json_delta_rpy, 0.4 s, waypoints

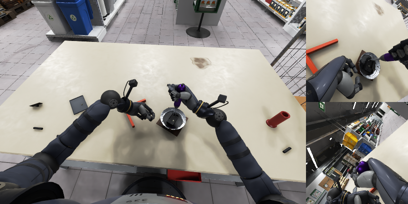R 476 -21 970, -9 99 11, 99 8 6, 0, tips 35 61 104, 20 35 72, 5 35 71, -9 32 64, -22 31 61. L 428 17 832, -39 -79 -46, -79 3 62, 4, tips 18 -33 106, 18 -61 108, 7 -43 74, -10 -40 66, -21 -39 59. Base. Camera 125 5 1359, 60 4 -80, 7 -100 0

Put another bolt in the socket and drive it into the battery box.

{"right": {"position": {"x": -0.9, "y": 3.3, "z": -0.8}, "rotation": {"roll": -1.1, "pitch": -0.6, "yaw": 0.1}, "thumb": {"thumb_x": -1.5, "thumb_y": 10.9, "thumb_z": -7.1}, "index": {"index_x": 1.7, "index_y": 10.0, "index_z": -18.0}, "middle": {"middle_x": 0.2, "middle_y": 7.0, "middle_z": -17.9}, "ring": {"ring_x": -0.5, "ring_y": 11.0, "ring_z": -10.0}, "little": {"little_x": -0.7, "little_y": 11.0, "little_z": -11.1}}, "left": {"position": {"x": -0.2, "y": 0.1, "z": 0.3}, "grip": 0.03, "thumb": {"thumb_x": 0.0, "thumb_y": -0.5, "thumb_z": 0.3}, "index": {"index_x": 0.0, "index_y": 0.6, "index_z": 0.1}, "middle": {"middle_x": 0.0, "middle_y": -0.2, "middle_z": -0.7}, "ring": {"ring_x": 0.0, "ring_y": -0.3, "ring_z": -0.8}, "little": {"little_x": 0.1, "little_y": -0.1, "little_z": 0.0}}}
